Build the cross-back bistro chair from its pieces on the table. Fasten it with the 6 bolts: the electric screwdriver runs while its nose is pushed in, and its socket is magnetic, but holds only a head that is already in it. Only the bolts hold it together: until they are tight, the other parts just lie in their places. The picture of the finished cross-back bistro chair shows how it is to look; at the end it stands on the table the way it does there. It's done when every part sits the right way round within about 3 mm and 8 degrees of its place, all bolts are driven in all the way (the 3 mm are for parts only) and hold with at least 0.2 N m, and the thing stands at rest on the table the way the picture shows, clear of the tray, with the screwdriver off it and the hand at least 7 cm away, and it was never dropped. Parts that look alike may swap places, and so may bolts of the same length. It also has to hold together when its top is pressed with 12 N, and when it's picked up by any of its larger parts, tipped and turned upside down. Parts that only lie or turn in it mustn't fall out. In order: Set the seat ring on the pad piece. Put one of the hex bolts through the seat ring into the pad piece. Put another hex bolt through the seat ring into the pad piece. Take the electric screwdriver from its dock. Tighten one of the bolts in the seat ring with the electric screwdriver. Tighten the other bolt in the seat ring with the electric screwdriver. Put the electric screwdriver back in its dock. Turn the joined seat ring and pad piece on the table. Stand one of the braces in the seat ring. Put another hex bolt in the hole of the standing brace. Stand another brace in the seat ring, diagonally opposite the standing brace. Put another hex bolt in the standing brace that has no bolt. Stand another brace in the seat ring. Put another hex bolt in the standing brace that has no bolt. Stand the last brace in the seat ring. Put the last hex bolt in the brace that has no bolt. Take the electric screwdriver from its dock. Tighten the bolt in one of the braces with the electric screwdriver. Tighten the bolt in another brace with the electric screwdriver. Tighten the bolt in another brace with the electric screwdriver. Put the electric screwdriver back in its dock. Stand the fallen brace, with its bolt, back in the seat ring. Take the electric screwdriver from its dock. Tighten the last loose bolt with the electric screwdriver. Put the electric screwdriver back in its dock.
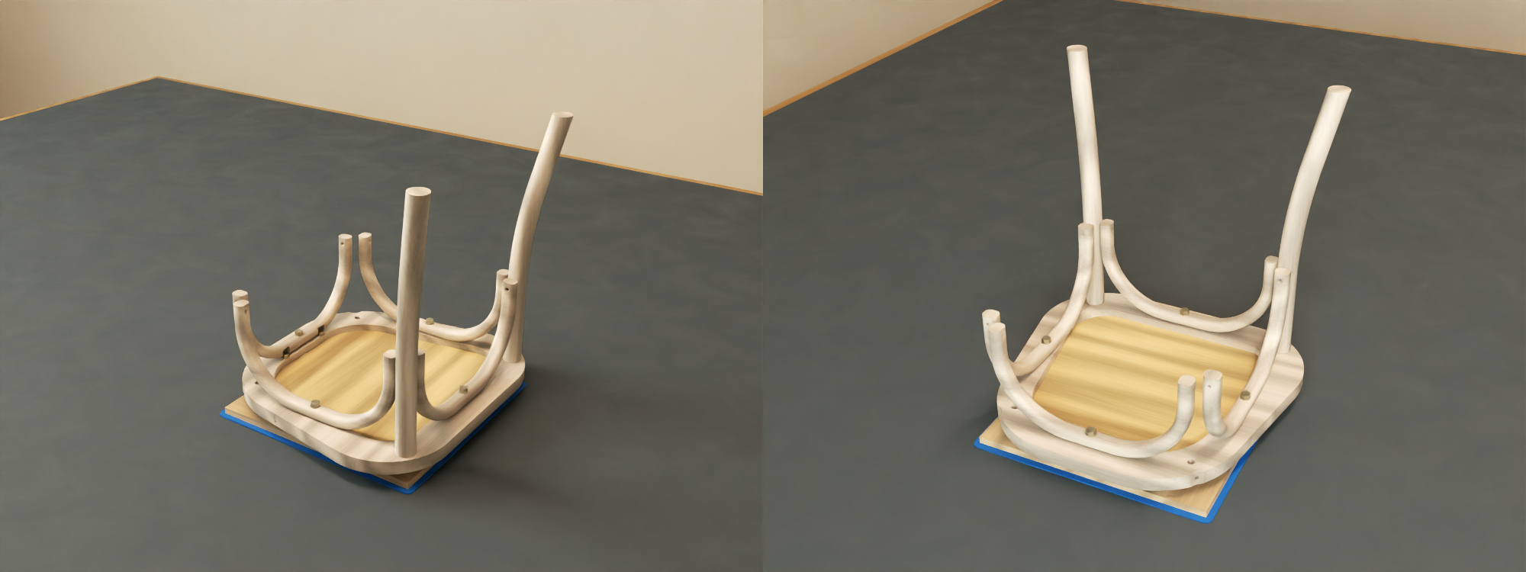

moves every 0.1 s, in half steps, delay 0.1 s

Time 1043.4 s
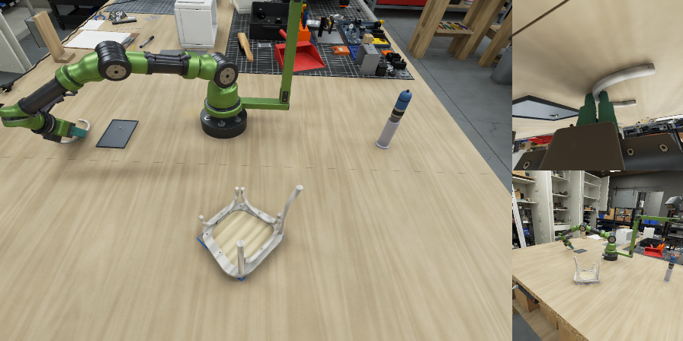C547 R351659434519577561404500529008e409584416

R505458497498502501500
R513436487498504504500
R527430471494510509500
R543440452488520515500
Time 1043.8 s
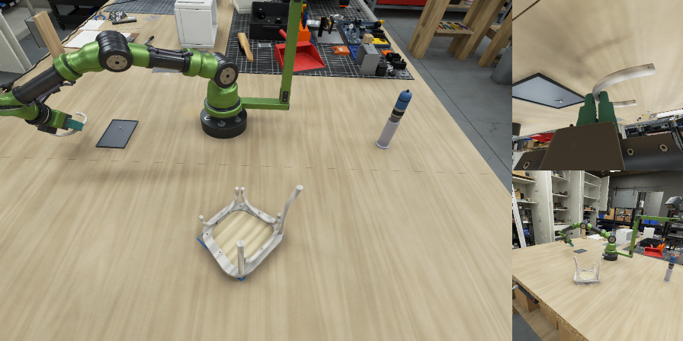C547 R353649431518578560405499531008e412578416

R554460439484526517500
R559478435483530515500
R560490437482530513500
R560496437483532511500
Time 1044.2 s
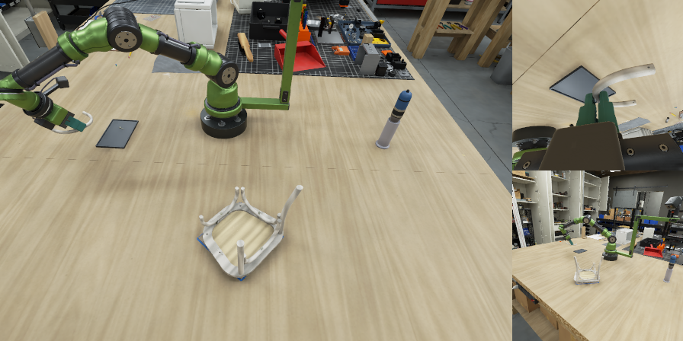C547 R365641419519587546414492550008e421564415

R560500437483534506500
R559502435483534503500
R560502434485534502500
R563502435487536498500
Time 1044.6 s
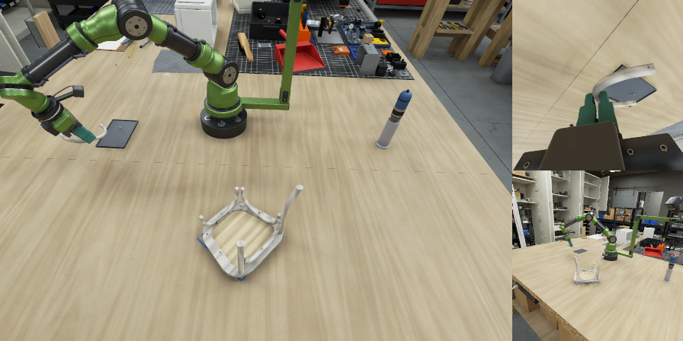C547 R378641405524592530429496570008e429557415

R565500434488536496500
R567500433490536492500
R567500433492536491500
R566500436494534487500
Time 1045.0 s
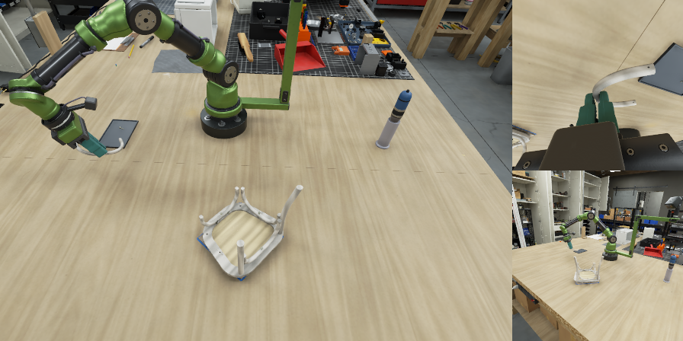C547 R392641390533593515451504587008e434553414

R564498437498534485500
R563500438499534484500
R561502439500532481500
R560506441503532479500
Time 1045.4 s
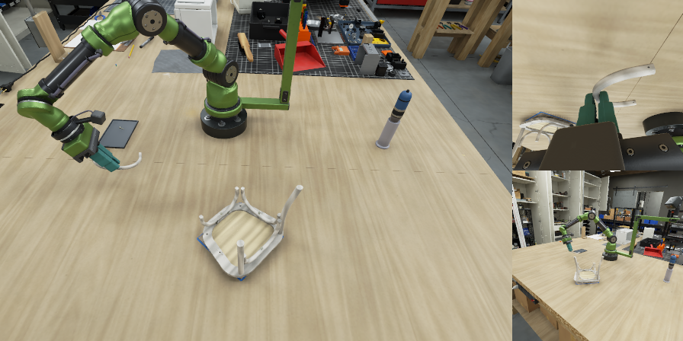C547 R406641376546589503475509597008e438553412

R563512442507530477500e510520470
R566524443508528479500
R559538447509524480500
R545552455508518483500
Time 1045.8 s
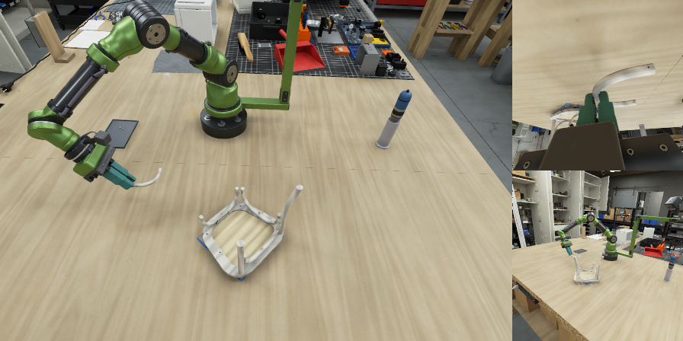C547 R420645364560580497498505600008e440557406

R528554469505512490500
R512548485
R502536496
R498524501
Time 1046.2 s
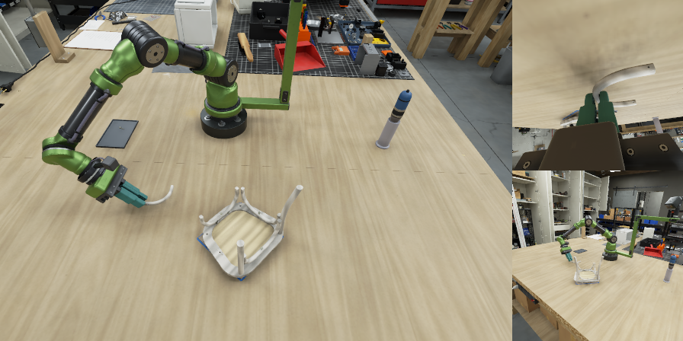C547 R425656358564576495506502600008e438565399

R498514501
R500510500
R500506500
R500504500
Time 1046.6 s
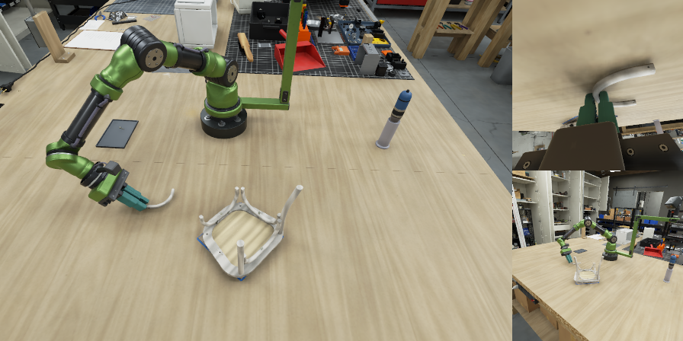C547 R425659358564576495506502600008e438567398

hold
R500502500
R499500498499500498500
hold
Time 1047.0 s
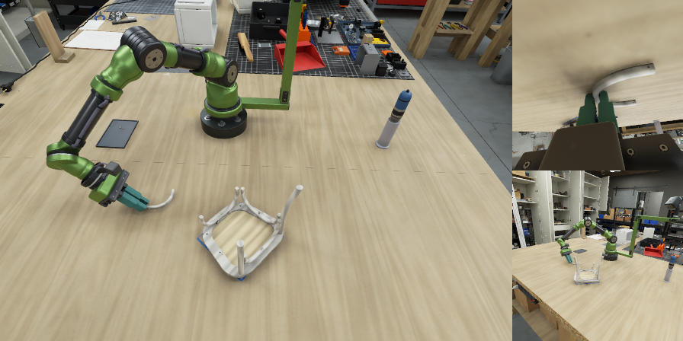C547 R425659358564576495506502600008e438567398

hold
hold
R500502500500500500518
hold
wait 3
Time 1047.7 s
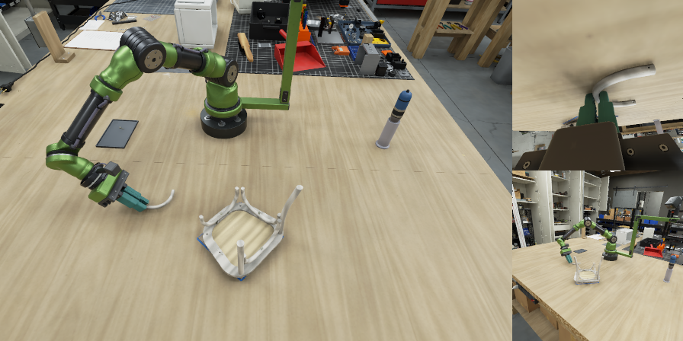C547 R425659358565576495506502600008e437568398

hold
hold
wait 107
R501500502
R501490502
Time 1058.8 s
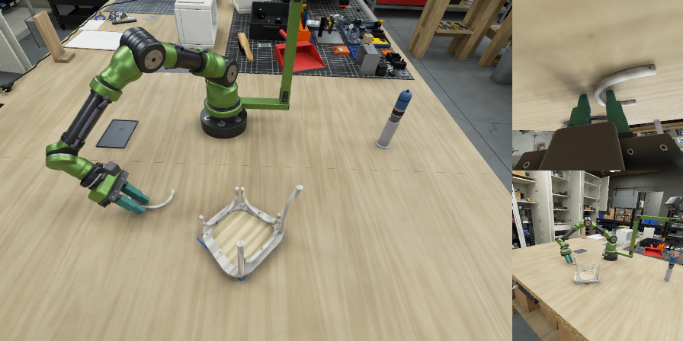C547 R425659358565576494506502600025e437568398

R501474502
R499458503500504500500
R496446505500508500500
R492456505498518501500
